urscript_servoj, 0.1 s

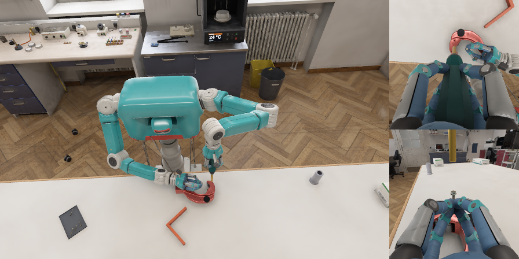R joints 33 5 -57 86 -97 11 -99, 390 197 871, 25 97 -1, 68 -18 -71, 0, tips 0 -6 122, 6 0 123, 0 6 122, -6 0 122. L joints 90 71 -58 113 -71 103 25, 401 256 1087, 2 1 -100, 76 -65 2, 25, tips 0 20 122, 19 0 123, 0 -19 123, -20 0 123. Torso joints 412. Base. Camera 956 196 1930, -67 -1 -74, 2 100 -4
servoj([0.5713, 0.0867, -0.9905, 1.4990, -1.6864, 0.1989, -1.7335]) # right
rq_move(255) # right
set_thumb([0.000, -0.006, 0.122]) # right
set_index([0.006, 0.000, 0.123]) # right
set_middle([0.000, 0.006, 0.122]) # right
set_ring([-0.006, 0.000, 0.122]) # right
servoj([1.5779, 1.2367, -1.0125, 1.9773, -1.2430, 1.7919, 0.4418]) # left
rq_move(204) # left
set_thumb([0.000, 0.020, 0.122]) # left
set_index([0.019, 0.000, 0.123]) # left
set_middle([0.000, -0.019, 0.123]) # left
set_ring([-0.020, 0.000, 0.123]) # left
set_torso([0.412])
set_base([0.000, 0.000, 0.0000])

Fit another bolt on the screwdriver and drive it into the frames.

servoj([0.5937, -0.0238, -0.9678, 1.3639, -1.5493, 0.2008, -1.9215]) # right
set_thumb([0.000, 0.006, 0.115]) # right
set_index([-0.014, 0.000, 0.109]) # right
set_middle([0.000, -0.012, 0.110]) # right
set_ring([0.014, 0.000, 0.109]) # right
servoj([1.5799, 1.2357, -1.0118, 1.9753, -1.2413, 1.7939, 0.4421]) # left
rq_move(234) # left
set_thumb([0.000, 0.002, 0.113]) # left
set_index([-0.009, -0.004, 0.106]) # left
set_middle([0.002, 0.009, 0.105]) # left
set_ring([0.008, -0.004, 0.106]) # left
set_base([0.000, 0.000, -0.0001])
